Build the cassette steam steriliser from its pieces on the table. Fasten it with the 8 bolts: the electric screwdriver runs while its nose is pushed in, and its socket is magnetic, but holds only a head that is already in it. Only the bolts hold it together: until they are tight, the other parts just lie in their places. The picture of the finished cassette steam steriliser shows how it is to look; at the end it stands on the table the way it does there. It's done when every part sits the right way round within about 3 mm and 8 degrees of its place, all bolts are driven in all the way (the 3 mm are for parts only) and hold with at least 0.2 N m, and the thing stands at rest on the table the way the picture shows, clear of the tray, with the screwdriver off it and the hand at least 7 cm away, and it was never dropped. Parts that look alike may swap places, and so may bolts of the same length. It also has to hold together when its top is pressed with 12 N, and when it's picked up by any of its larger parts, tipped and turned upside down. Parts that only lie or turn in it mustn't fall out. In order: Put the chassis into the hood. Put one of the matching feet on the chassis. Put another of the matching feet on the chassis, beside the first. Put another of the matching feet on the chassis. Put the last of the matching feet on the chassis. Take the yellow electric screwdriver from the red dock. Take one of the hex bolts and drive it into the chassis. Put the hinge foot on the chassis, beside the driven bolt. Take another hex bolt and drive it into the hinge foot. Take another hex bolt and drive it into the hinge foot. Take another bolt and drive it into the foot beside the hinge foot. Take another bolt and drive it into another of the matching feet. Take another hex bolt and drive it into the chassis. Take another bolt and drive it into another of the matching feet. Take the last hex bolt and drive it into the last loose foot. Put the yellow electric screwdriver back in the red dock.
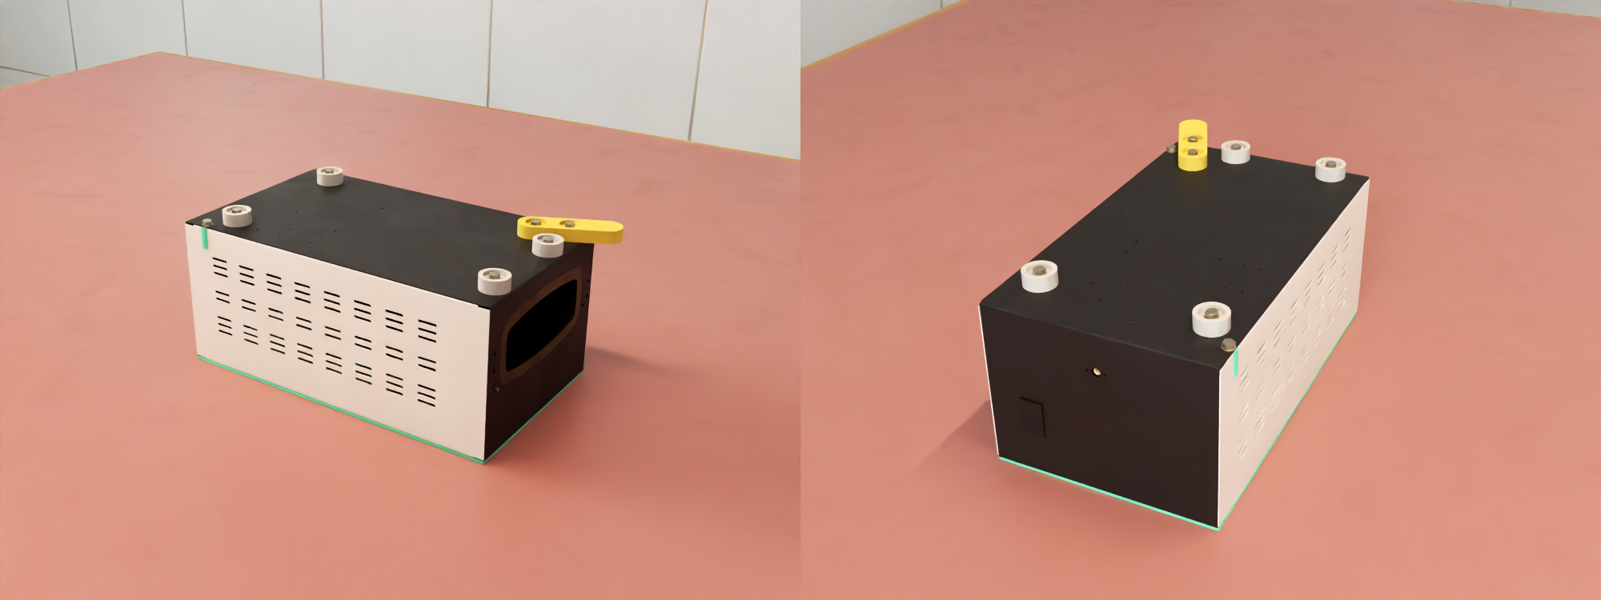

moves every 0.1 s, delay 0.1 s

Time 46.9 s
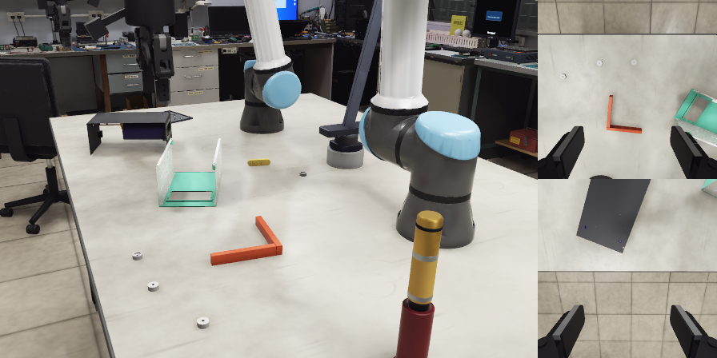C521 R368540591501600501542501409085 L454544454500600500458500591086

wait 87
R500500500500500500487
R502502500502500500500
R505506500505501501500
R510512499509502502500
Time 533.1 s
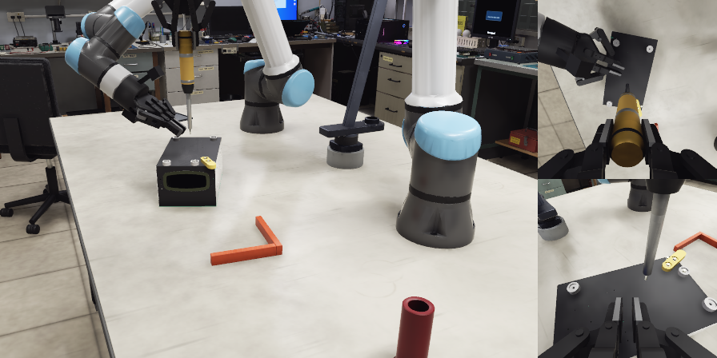C521 R446581541580556477472502404010 L455531532500600501598500519030

R487494541512516499496 L482503465
R488498545513518499500 L483510469
R489501548514519499500 L487516475
R489502550515520499500 L491517482
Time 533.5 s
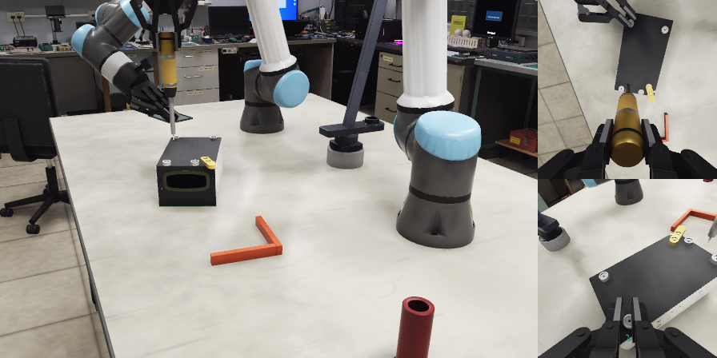C521 R440577556575559469452516413009 L447530518500600501598500520030

R489503551516520499500 L496515490
R489504551516520499500 L498511496
R489505551516520499500 L500507499
R489505550515520500500 L500504500
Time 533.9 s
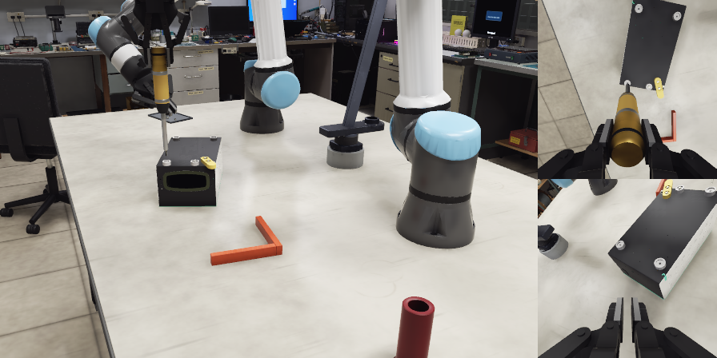C521 R435579580564566460427536441008 L444538511500600501598500520030

R489505551516520500500
R489505550516519499500
R489506550516519499500
R489507551516520499500
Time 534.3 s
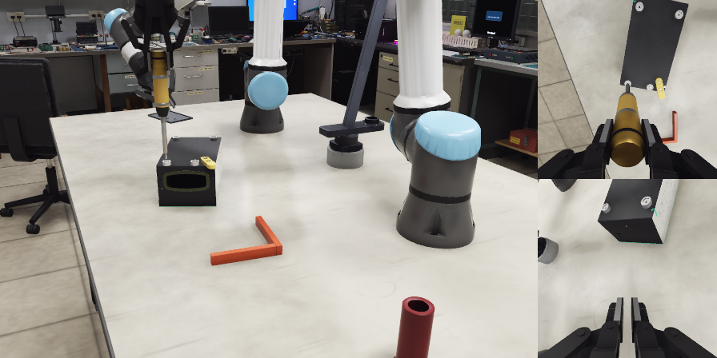C521 R430581602553574458415546475008 L444539511500600501598500520030

R489508551516520499500
R488508551516520499500
R488509551516519499500
R489509551516519499500
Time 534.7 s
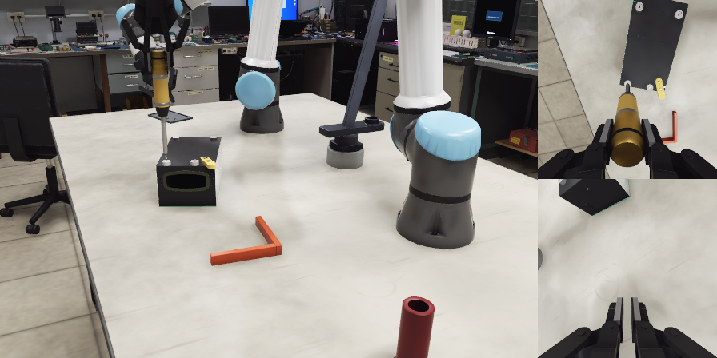C521 R425584624541582461414550513008 L444539511500600501598500520030

R488509550516520499500
R488509550516520499500
R489510551516519499500
R489510551516519499500
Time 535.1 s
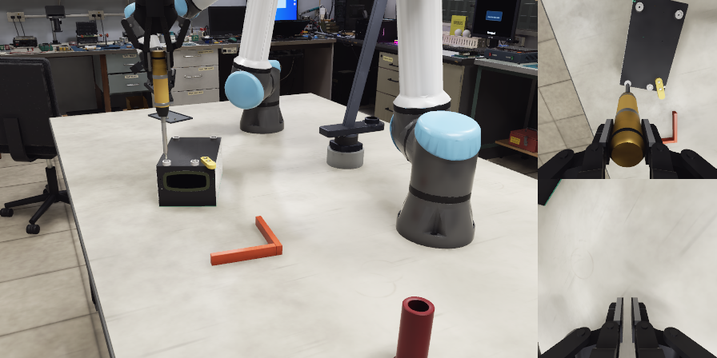C521 R421587643534588467423546544008 L444539511500600501598500520030

R488511551516520499500
R488512551516519499500
R488512551516519499500
R488512550516519499500
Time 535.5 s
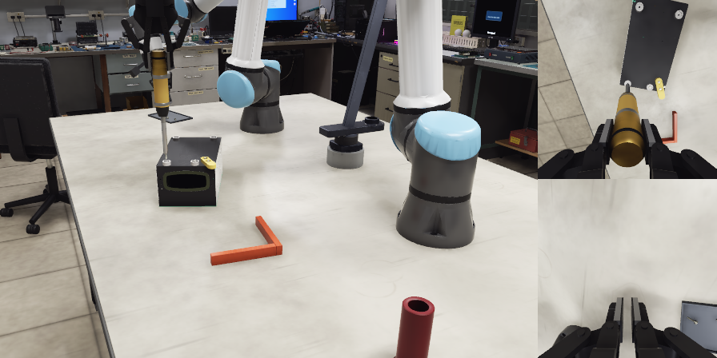C521 R416593668527594480444532576008 L444539511500600501598500520030

R489513550516519499500
R490514547516518499500
R491515544514517500500
R492516536512514500500
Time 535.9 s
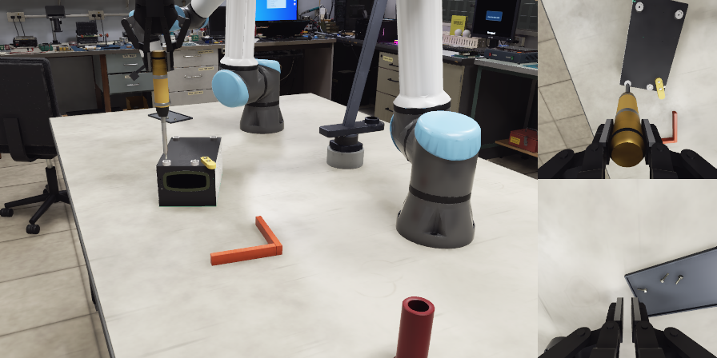C521 R412597687525597492466516593008 L444539511500600501598500520030

R494518527509510500500
R496517518506506500500
R498515510504503500500
R499512503
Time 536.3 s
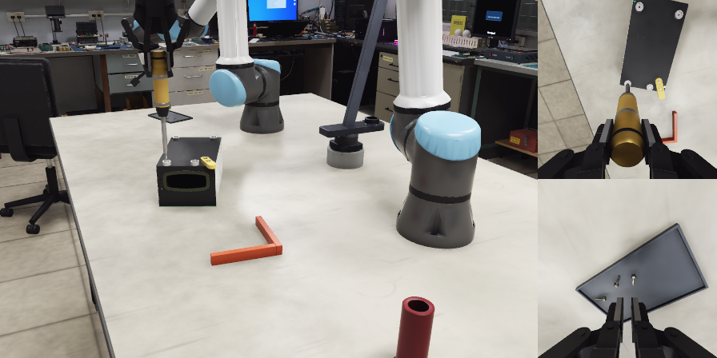C521 R409605702525597502486502599008 L444539511500600500598500520030

R499509500
R499505500
R499502500
hold
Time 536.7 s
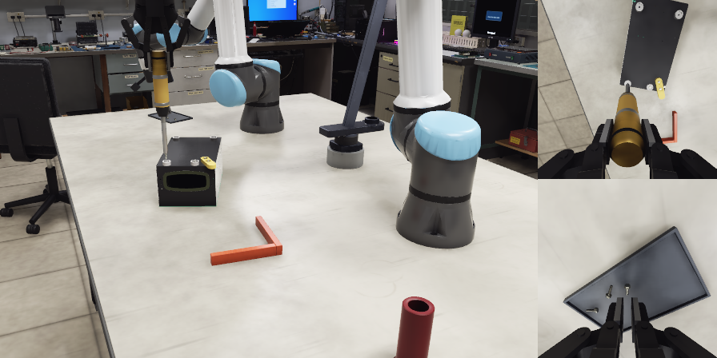C521 R409609703525597503486500599008 L444539511500600500598500520030

hold
hold
hold
hold
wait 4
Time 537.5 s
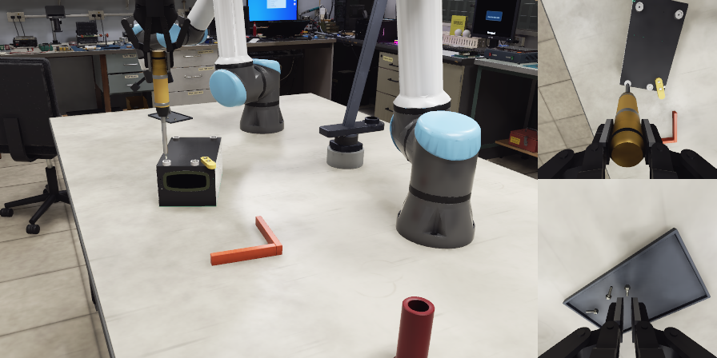C521 R408610703525597504486500599008 L444539511500600500598500520030

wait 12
R500501500
R500502500
R500504500
R500505500
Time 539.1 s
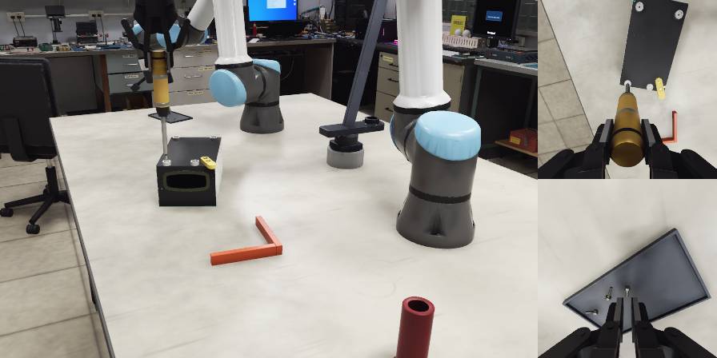C521 R408610703525597504486500599008 L444539511500600500598500520030

R500505500
R500504500
R500503500
R501503500
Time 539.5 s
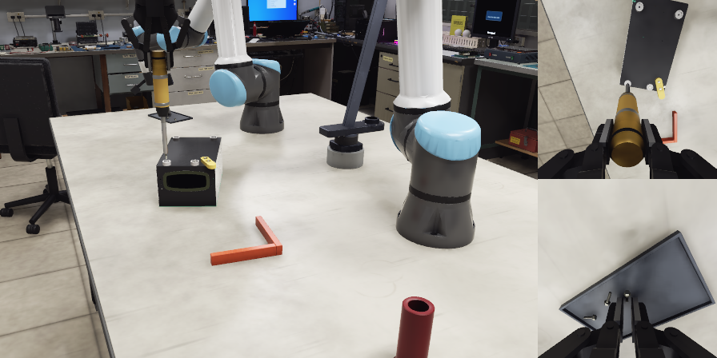C521 R408612703525597504486500599008 L444539511500600500598500520030

hold
R500500500
hold
hold
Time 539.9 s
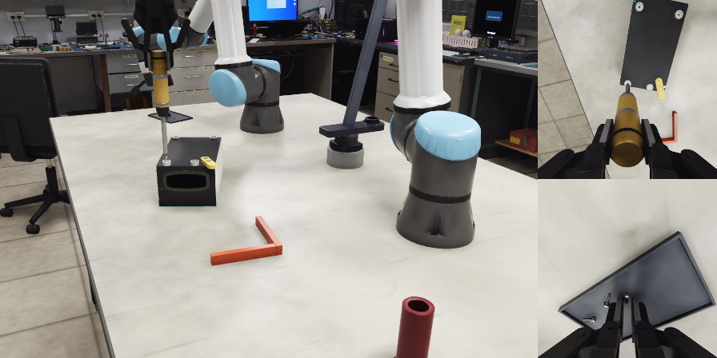C521 R408612703525597504486500599008 L444539511500600500598500520030

hold
hold
hold
hold
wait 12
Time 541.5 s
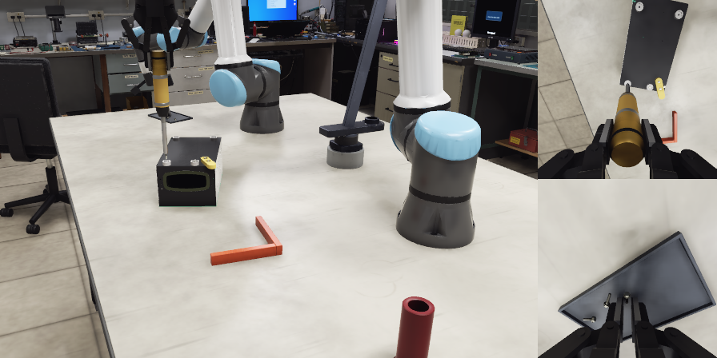C521 R408612703525597504486500599008 L444539511500600500598500520030

R501500500500500500495
L500500500
R500500500500500500494 L500501500
L500502500
L500503500
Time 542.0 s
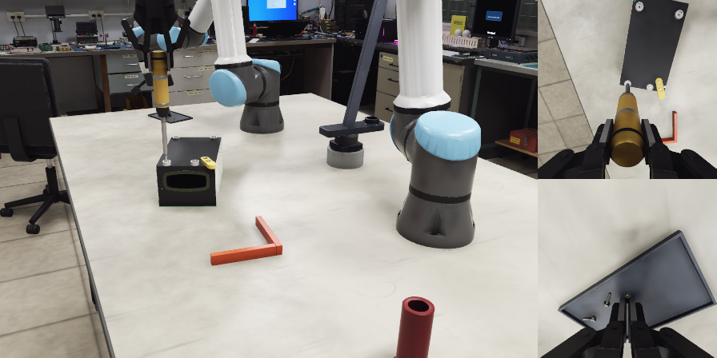C521 R408612703525597504486500599002 L444539511500600500598500520030

L500503500
L500503500
L500502500
hold
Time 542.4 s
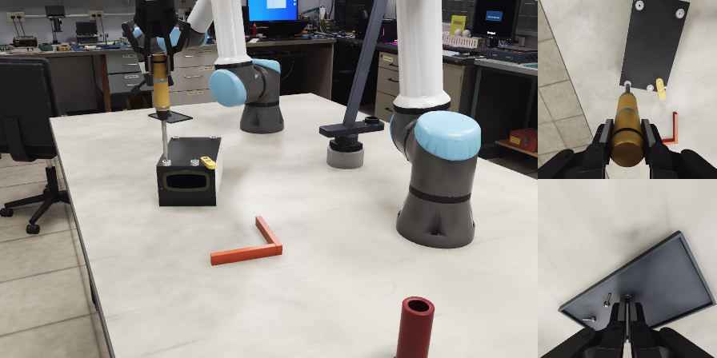C521 R408612703525597504486500599002 L444541511500600500598500520030

hold
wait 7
L500500500
hold
L500501500
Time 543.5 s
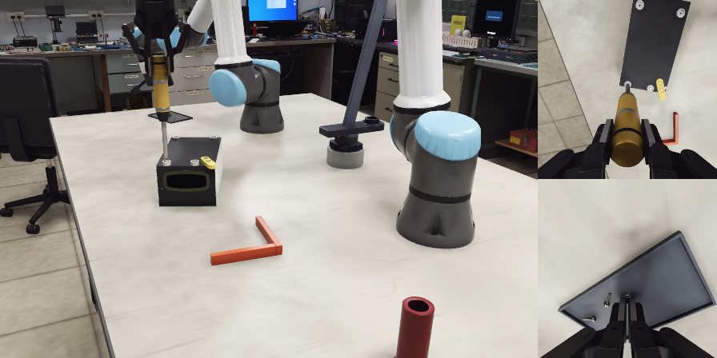C521 R408612703525597504486500599002 L444541511500600500598500520030

L500502500
L500502500
L500501500
L500501500
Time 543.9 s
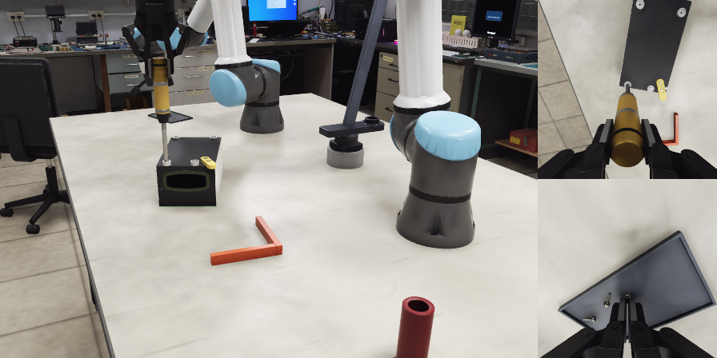C521 R408612703525597504486500599002 L444542511500600500598500520030

hold
hold
hold
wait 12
R500498500 L500500500
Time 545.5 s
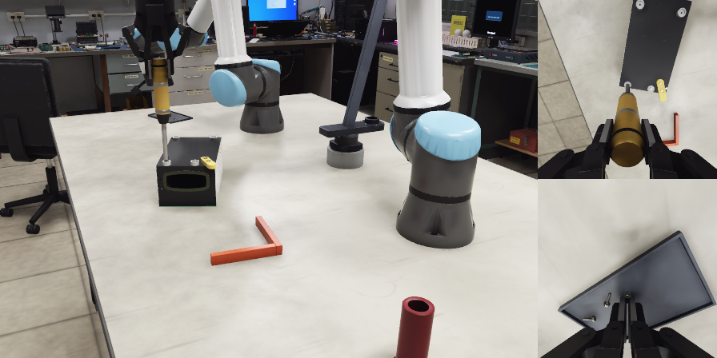C521 R408612703525597504486500599002 L444543511500600501598500520030

R500495500 L500501500
R501490496499499500500 L500502500
R502487490497497500500 L500504500
R503484481493493499500 L500505500
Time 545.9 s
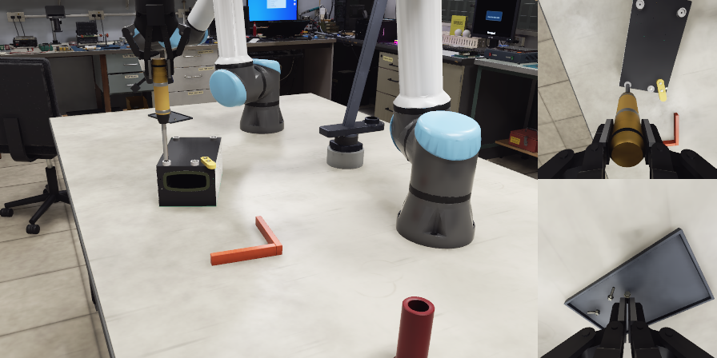C521 R409609701525597503485501599002 L444543511500600501598500520030

R504482473490489498500
R505482463487485498500 L500504500
R506484455484482498500
R507485450482480498500
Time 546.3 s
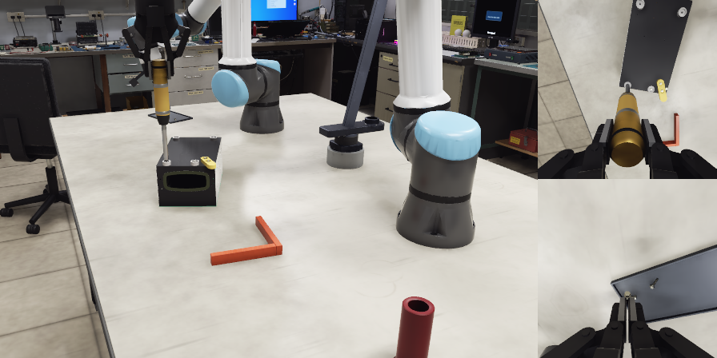C521 R411602688527596493467516593002 L444544511500600501598500520030

R508486448482480498500
R508487447481479498500
R508487447481479498500
R508488448481480497500
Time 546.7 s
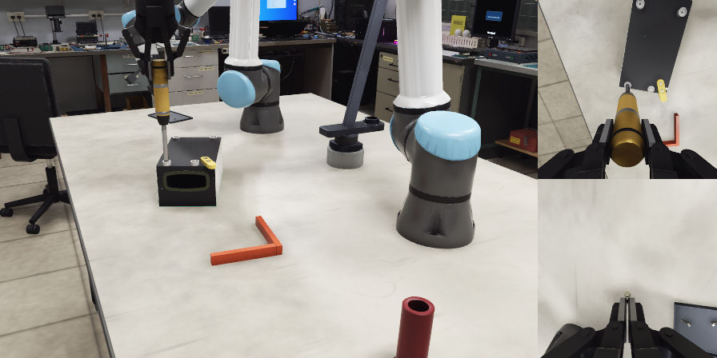C521 R414596666534591478442539572002 L444544512500600500598500520030

R508488447481480497500
R508489448481480497500
R508489449481480498500
R508490449481480498500
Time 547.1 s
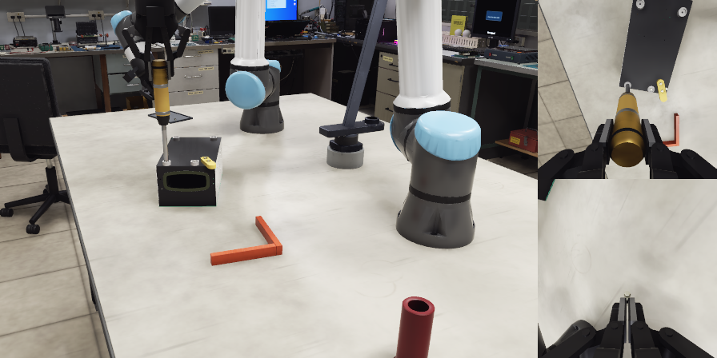C521 R418591643546583468427556538002 L444544512500600500598500520030

R508490449481479498500
R508491449481479497500
R508492449481480497500
R509492450481480497500
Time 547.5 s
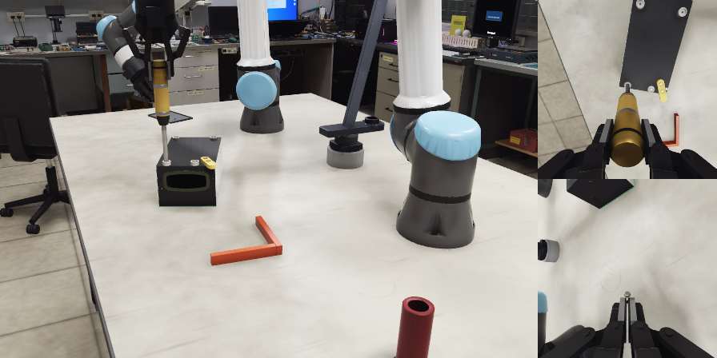C521 R422586621560572464423563498002 L444544512500600500598500520030

R508492450481480498500
R508493449481480498500
R508494449482480497500
R508495449482479497500
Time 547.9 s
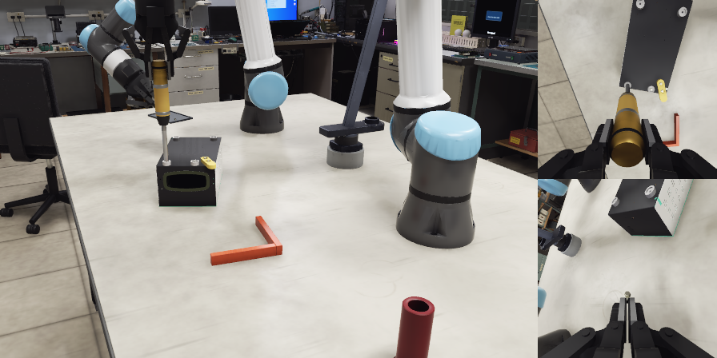C521 R425583600572560467431560458002 L444544512500600500598500520030

R507495449481480497500
R508495449481480497500
R508496449482480497500
R508497449482480497500
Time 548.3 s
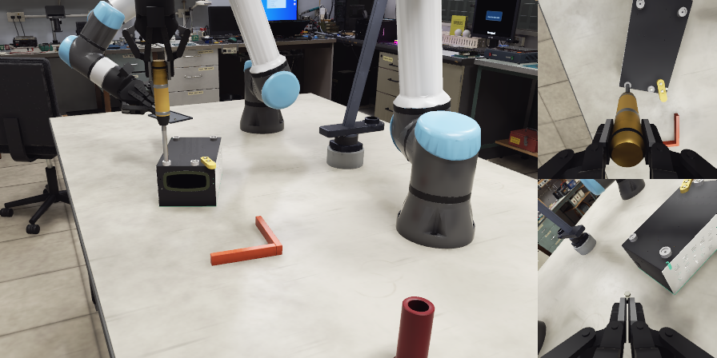C521 R429580578584550477452546426002 L444544512500600500598500520030

R507497450482480498500
R508498449482480498500
R508499450482480497500
R510501453483480497500
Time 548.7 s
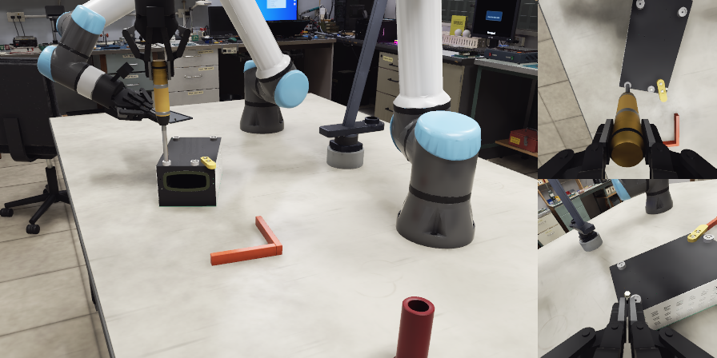C521 R432579556590543491479525405002 L444544512500600500598500520030

R511503456484482497500
R512506464487486498500
R514510473491489498500
R515513484494493499500
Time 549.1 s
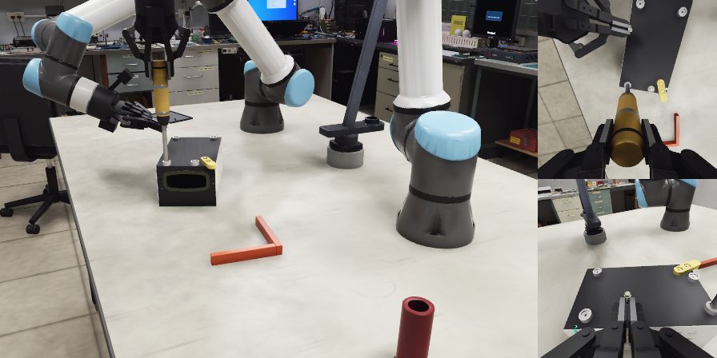C521 R436579541591540504502506400002 L444544512500600500598500519030

R516515492497497499500
R513514498498499500500
R511512500
R507508500
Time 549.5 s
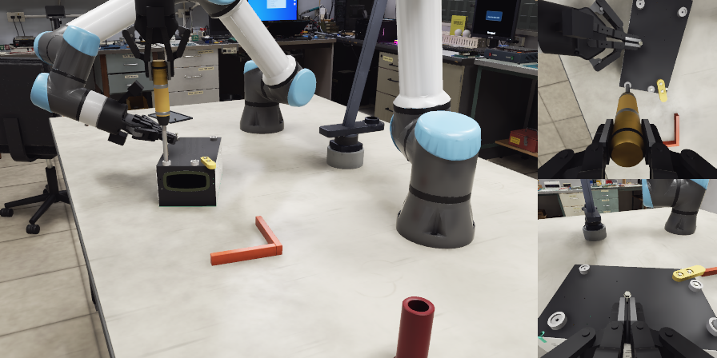C521 R443586536592539508509500400002 L444544511500600501598500520030

R503505500
R501502500
hold
hold
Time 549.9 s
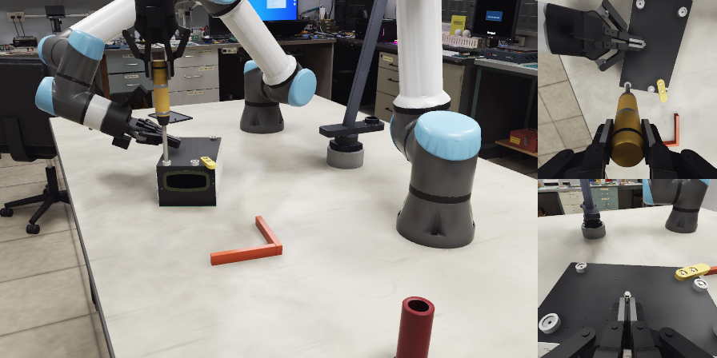C521 R444588536591540508509500400002 L444544512500600500598500520030

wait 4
L500503500
L500504500
hold
L500504500
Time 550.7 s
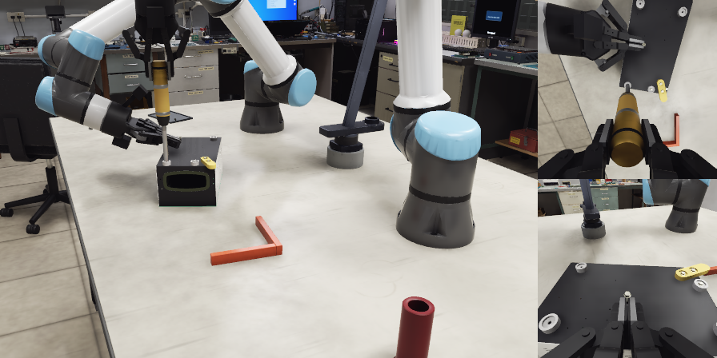C521 R445588536591540508509500400002 L444544512500600500598500520030

hold
hold
L500504500
hold
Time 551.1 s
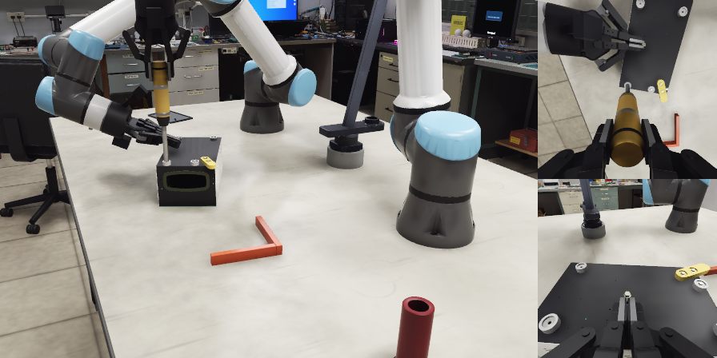C521 R445588536591540508509500400002 L444544512500600500598500520030

hold
hold
hold
hold
